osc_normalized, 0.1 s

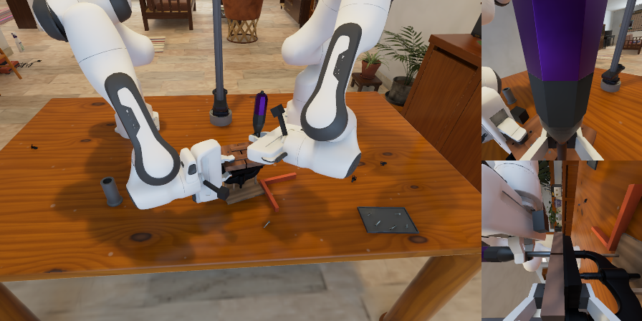R 480 23 133, -40 91 0, 0 0 -100, 34. L 441 101 208, -64 -76 -11, -75 65 -11, 10. Camera 1118 3 669, -78 6 -63, 7 100 1

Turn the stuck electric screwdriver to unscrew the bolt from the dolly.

[0.000, 0.000, 0.000, 0.000, 0.000, 0.000, 0.16, 0.000, 0.000, 0.000, 0.000, 0.000, 0.000, 1.00]
